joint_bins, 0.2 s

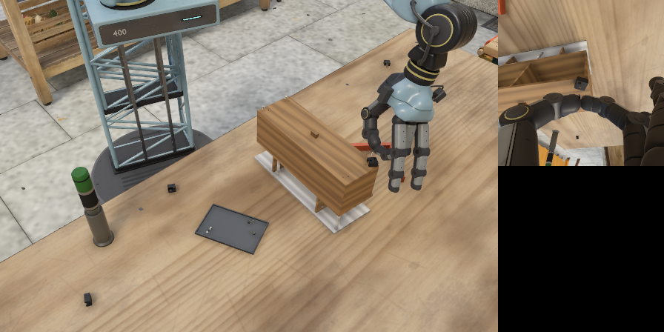R joints -43 59 -29 60 10 74 22, 814 345 966, -2 -30 -96, 100 -2 -2, 0, tips 0 -13 158, 30 106 171, 0 9 161, -30 107 170. Torso joints 505. Base. Camera 1377 -184 1638, -65 28 -71, 39 92 0

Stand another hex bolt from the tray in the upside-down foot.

128 129 128 129 129 126 128 0 128 128 128 128 128 128 128 128 128 128 128 128 128 128 128 128
